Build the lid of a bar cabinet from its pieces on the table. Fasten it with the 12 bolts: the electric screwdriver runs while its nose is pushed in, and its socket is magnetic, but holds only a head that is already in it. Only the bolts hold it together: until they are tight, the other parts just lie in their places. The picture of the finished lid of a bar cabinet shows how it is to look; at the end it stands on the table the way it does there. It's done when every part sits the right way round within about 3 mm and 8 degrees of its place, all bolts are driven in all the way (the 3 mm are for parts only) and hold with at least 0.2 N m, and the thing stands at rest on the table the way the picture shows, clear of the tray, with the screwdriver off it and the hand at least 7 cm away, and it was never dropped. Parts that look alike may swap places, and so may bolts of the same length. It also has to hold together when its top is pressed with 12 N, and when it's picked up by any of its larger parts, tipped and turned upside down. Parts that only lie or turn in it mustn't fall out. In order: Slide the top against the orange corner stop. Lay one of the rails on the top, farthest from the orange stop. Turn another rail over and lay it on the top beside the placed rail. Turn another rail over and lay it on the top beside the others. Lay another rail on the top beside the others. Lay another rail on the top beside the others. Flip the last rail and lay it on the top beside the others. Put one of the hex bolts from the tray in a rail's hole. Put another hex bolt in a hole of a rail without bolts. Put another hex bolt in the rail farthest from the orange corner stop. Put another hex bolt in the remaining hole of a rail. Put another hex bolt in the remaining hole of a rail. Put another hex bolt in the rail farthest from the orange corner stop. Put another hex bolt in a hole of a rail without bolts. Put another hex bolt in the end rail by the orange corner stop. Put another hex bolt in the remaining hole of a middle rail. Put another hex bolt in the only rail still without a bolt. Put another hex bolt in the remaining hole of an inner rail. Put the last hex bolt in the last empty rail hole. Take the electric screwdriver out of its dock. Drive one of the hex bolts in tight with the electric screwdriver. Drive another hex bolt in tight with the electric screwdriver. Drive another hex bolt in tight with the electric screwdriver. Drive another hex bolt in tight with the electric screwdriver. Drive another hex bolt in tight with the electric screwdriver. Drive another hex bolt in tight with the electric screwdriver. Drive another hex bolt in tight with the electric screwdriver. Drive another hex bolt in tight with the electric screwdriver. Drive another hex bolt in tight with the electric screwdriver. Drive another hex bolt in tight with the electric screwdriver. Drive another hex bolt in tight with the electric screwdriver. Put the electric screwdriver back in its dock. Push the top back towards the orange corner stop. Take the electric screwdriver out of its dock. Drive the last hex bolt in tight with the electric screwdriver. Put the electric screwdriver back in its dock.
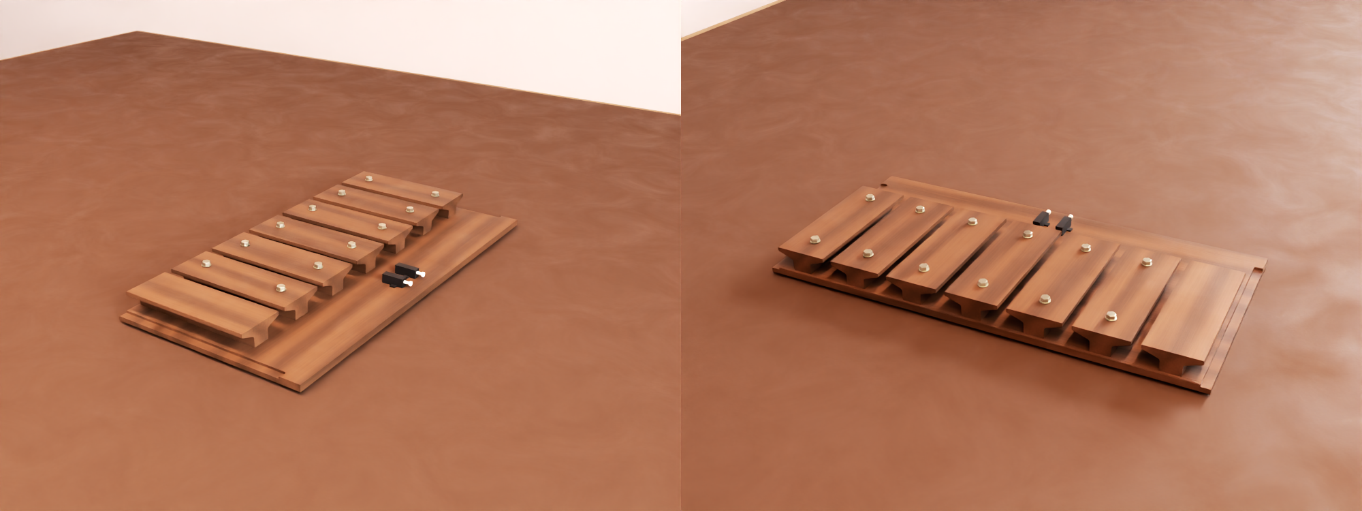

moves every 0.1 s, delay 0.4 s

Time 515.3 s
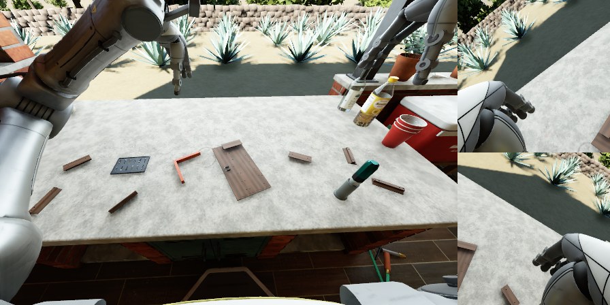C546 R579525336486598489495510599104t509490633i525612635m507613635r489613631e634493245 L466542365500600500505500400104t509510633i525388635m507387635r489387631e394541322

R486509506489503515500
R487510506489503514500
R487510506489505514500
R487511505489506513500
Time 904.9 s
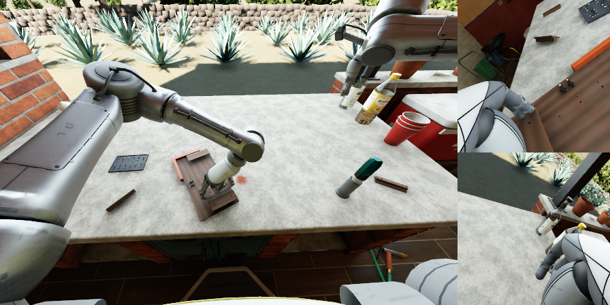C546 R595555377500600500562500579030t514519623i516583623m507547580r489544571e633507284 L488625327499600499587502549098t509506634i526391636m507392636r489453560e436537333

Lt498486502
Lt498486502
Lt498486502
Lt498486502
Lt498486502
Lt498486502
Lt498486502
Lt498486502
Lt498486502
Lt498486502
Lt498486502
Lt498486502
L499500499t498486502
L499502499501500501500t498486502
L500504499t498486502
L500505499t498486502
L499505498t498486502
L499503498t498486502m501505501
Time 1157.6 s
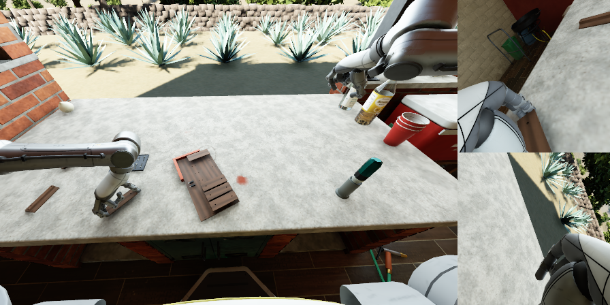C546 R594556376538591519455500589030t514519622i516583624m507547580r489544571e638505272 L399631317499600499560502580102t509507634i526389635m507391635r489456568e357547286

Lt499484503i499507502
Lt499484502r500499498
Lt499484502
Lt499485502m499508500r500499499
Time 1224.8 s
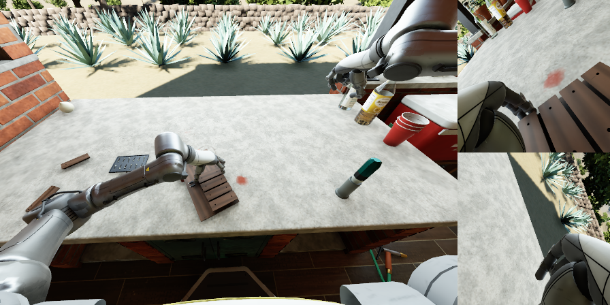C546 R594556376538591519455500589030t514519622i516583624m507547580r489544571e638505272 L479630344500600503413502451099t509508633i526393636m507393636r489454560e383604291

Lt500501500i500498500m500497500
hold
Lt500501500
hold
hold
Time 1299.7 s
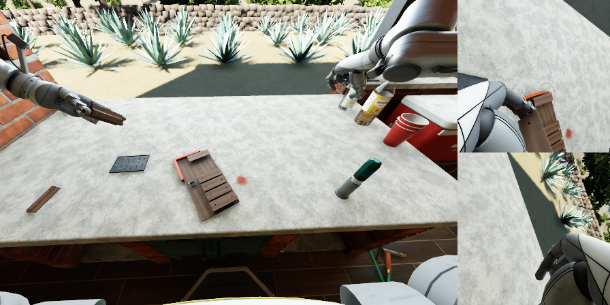C546 R594557376538591520455500589030t514519622i516583624m507547580r489544571e638505272 L411558346590529468501424435100t509507634i526391636m508392636r489453560e346550260

L521514502512512505500t497488502
L520514502512512505500t497488502
L520514502512512505500t497488502
L521514502512512505500t497488502
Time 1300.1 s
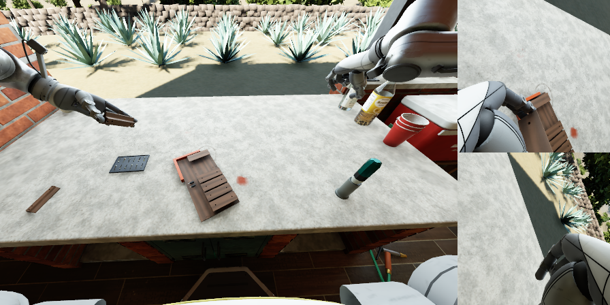C546 R594557376538591519455500589030t514519622i516583624m507547580r489544571e638505272 L418563347582540459495434425100t509507634i526391636m508392636r489453560e348555266

L522514502512513505500t497488502
L522515503512512505500t497488502
L522516502512512505500t497488502
L521516501512512505500t497488502
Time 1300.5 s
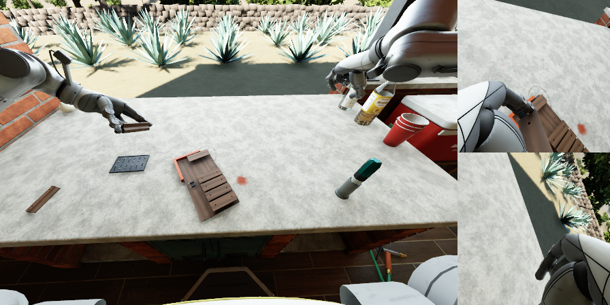C546 R594557376538591519455500589030t514519622i516583624m507547580r489544571e638505272 L426569348572552454486446417100t509507634i526391636m508392636r489453560e351561273

L521516500512512505500t497488502
L521517500512512505500t497488502
L522517501512512504500t497488502
L522518502512512504500t497488502
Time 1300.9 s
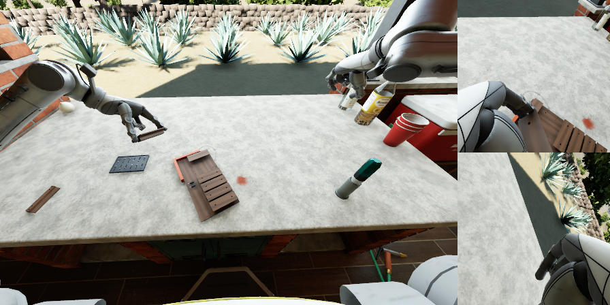C546 R594557376538591519455500589030t514519622i516583624m507547580r489544571e638505272 L436578349556567452471462412100t509507634i526391636m508392636r489453560e355567279

L521518501512512505500t497488502
L521518500512513505500t497488502
L521518500513513505500t497488502
L521519500513512505500t497488502
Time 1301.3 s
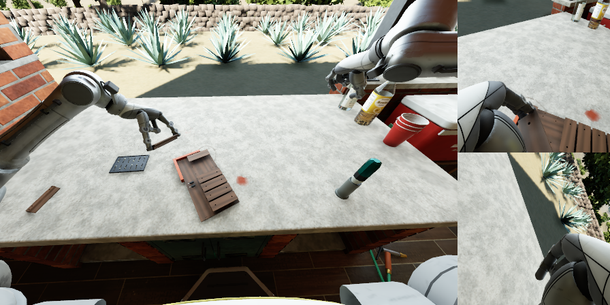C546 R594557376538591519455500589030t514519622i516583624m507547580r489544571e638505272 L444586350542579456457475413100t509507634i526391636m508392636r489453560e360572285

L521520500512512505500t497488502
L521520501512512505500t497488502
L521520501512512505500t497488502
L521520500512512504500t497488502m499507501
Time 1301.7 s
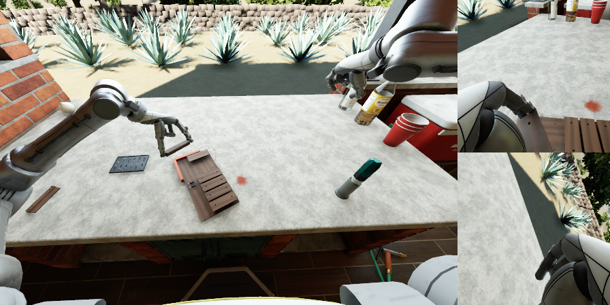C546 R594557376538591519455500589030t514519622i516583624m507547580r489544571e638505272 L453595351528589465442486420100t509507634i526391636m508392636r489453560e365578290

L520520499512512504500t497488502
L519521499512512505500t497488502
L517523499512512505500t497488502
L515524499510510504500t497488502i499506502m500507500
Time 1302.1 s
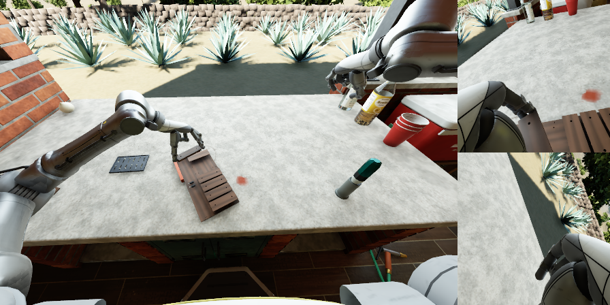C546 R594557376538591519455500589030t514519622i516583624m507547580r489544571e638505272 L461603352516596476430494429100t509507634i526391636m508392636r489453560e371584294

L512525499507507502500t497488502
L507523499504504501500t497488502
L503517499502502501500t497487502m500506500
L500511499t497487502
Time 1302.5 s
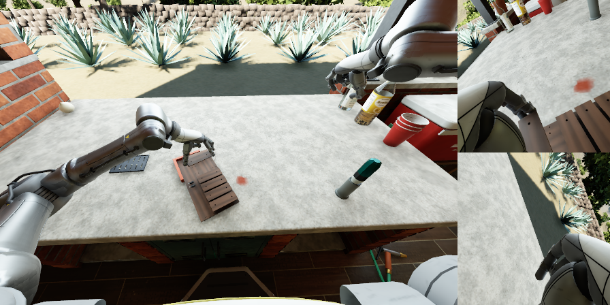C546 R594557376538591519455500589030t514519622i516583624m507547580r489544571e638505272 L470615353505600493417500445100t509507634i526391636m507392636r489453560e376590296

Lt497487502
Lt497487502
Lt497487502
Lt497487502i500504501
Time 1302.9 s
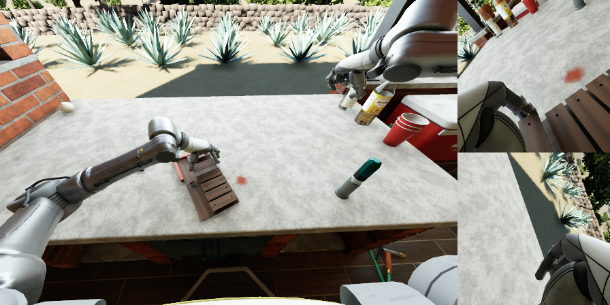C546 R594557376538591519455500589030t514519622i516583624m507547580r489544571e638505272 L473625353501600500413501451100t509508634i526392636m507393636r489453560e379595296

Lt497487502
Lt497487502
Lt497487502i499504501
Lt497487502
Lt497487502
Lt497487502
Lt497487502
Lt497487502
Lt497487502
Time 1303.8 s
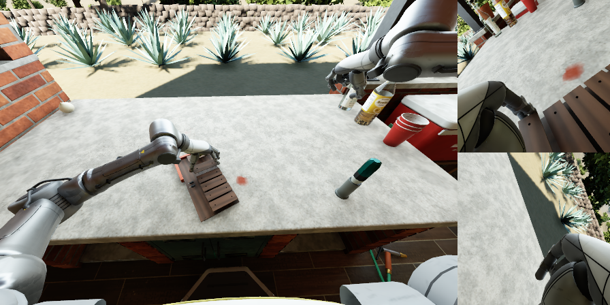C546 R594557376538591519455500589030t514519622i516583624m507547580r489544571e638505272 L473626353501600500413501451099t509508633i526392636m508393636r489453560e379596295

Lt497487502
Lt497487502
Lt497487502
Lt497487502
Lt497487502
Lt497486502
Lt497486502i500504501
Lt497487502
Lt497487502
Lt497487502
Lt497487502
Lt497487502
Lt497487502
Lt497487502
Lt497487502
Lt497487502
Lt497487502
Lt497487502
Lt497486502
Lt497486502
Lt497487502
Lt497487502
Lt497487502
Lt497486503
Lt497486503
Lt497486503
Lt497486502
Lt497486503
Lt497486503m500505500
Lt497486503
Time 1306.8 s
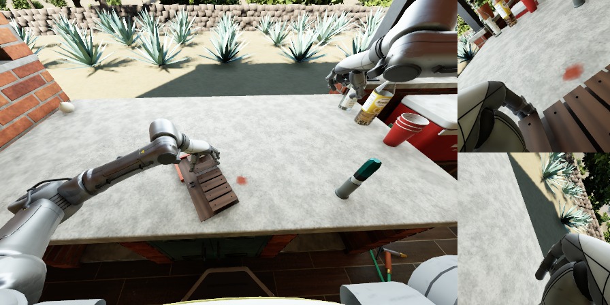C546 R594557376538591519455500589030t514519622i516583624m507547580r489544571e638505272 L473626353501600500413501451100t509509633i526392636m508393636r489453560e379596295

Lt497486503
Lt497486503
Lt497486503
Lt497486503
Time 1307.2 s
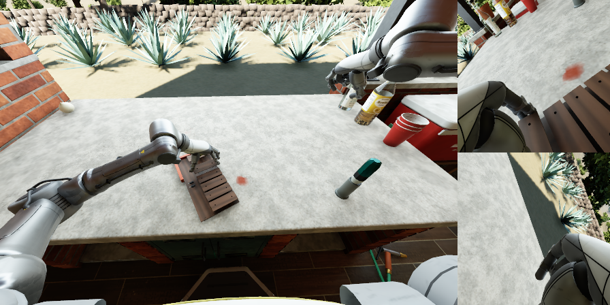C546 R594557376538591519455500589030t514519622i516583624m507547580r489544571e638505272 L473626353501600500413501451100t509509633i526392636m508393636r489453560e379596295

Lt497486503
Lt497486503
Lt497486503
Lt497486503
Lt497486503
Lt497486503
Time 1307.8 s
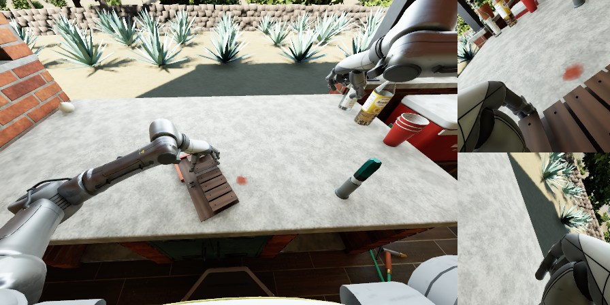C546 R594557376538591519455500589030t514519622i516583624m507547580r489544571e638505272 L473626353501600500413501451100t509509633i526392636m508393636r489453560e379596295

Lt497486503
Lt497486503
Lt497486503
L500500500499500499500t497486503
L499500500498500498500t497486503
L499500500497499496500t497486503i499504501
L499501501495499495500t498486503
L499502501495499495500t498486503
L499502500496499496500t498486503
L499503499t498486503
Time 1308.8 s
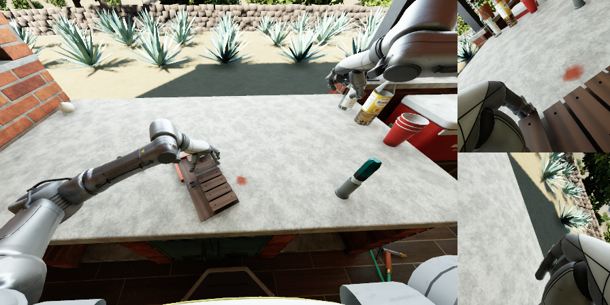C546 R594557376538591519455500589030t514519622i516583624m507547580r489544571e638505272 L473626353503600498413502451100t509508633i526392636m508393636r489453560e379596295

L499504499499500499500t498486503
L500504499t498486503
L500503500t498486503
Lt498486503
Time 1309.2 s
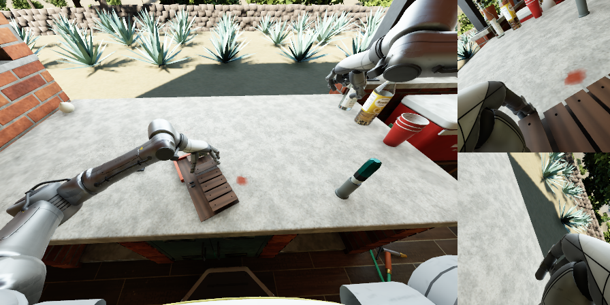C546 R594557376538591519455500589030t514519622i516583624m507547580r489544571e638505272 L474627354510599492414504450100t509508633i526392636m508393636r489453560e379597294

L499500499t498486503
L499501499t498486503
Lt498486503
Lt498486503
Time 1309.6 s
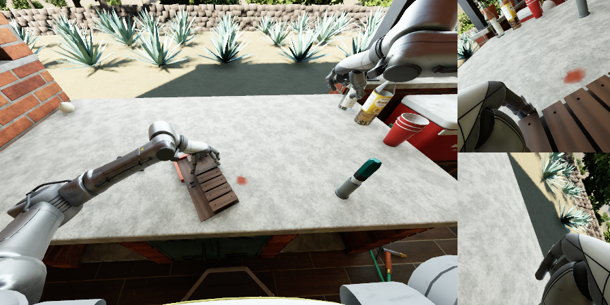C546 R594557376538591519455500589030t514519622i516583624m507547580r489544571e638505272 L474629354511599491414504450100t509508633i526392636m508393636r489453560e379598294

L500501499t498486503
Lt498486503
L499501499t498486503i500503501
L499502499t499487502i500503500m499504500
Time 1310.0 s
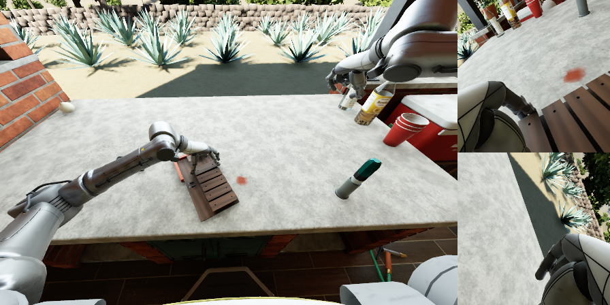C546 R594557376538591520455500589030t514519622i516583624m507547580r489544571e638505272 L474629354510599491414504450100t509508633i526392636m508393636r489453560e379598294

Lt499487502
L500502499t499488502i500504501
Lt499489502
Lt499489502
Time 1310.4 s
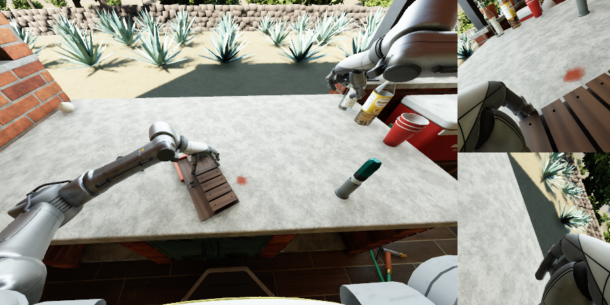C546 R594557376538591520455500589030t514519622i516583624m507547580r489544571e638505272 L473630354510599491414504450096t509505634i526393637m508394636r489453560e379598294

Lt499487502i499506501m500507500
Lt499487502
Lt499487502
Lt499487502i500505501
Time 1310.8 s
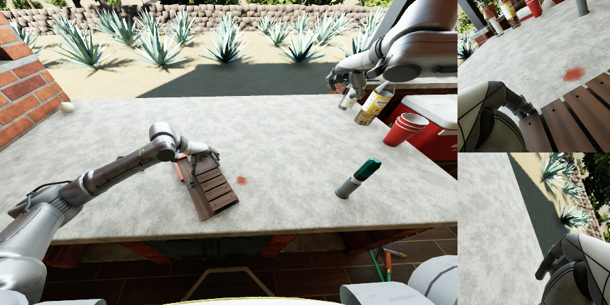C546 R594557376538591520455500589030t514519622i516583624m507547580r489544571e638505272 L473630354510599491414504450095t509505635i526393637m507394635r489453560e379598294

Lt499487502
Lt499487502
Lt499487502
Lt498487502
Lt498487502
Lt498487502
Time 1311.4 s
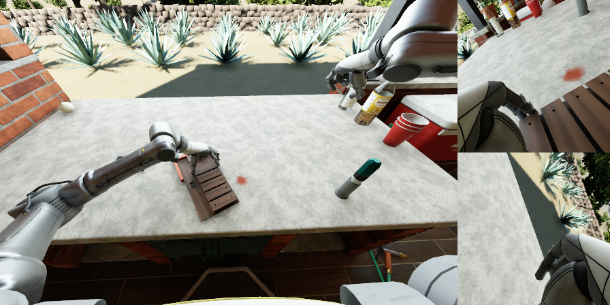C546 R594557376538591520455500589030t514519622i516583624m507547580r489544571e638505272 L473630354510599491414504450095t509505634i526394637m507394635r489453560e379598294

Lt498487502
Lt498487502
Lt498487502
Lt498487502
Lt498487502
Lt498487502
Lt498487502
Lt499494501i500502500m500503500
L500500499t500501500i500501500m500501500
L500500500i500499500m500499500
L501499500
L500498500501500498500t500499500i500499500m500498500
L499497499503500496500t500499500i500499500
L499497498503500494500t500500501i500498500m500497500r500501502
L499497498504500493500t500500501
L498496498504500494500
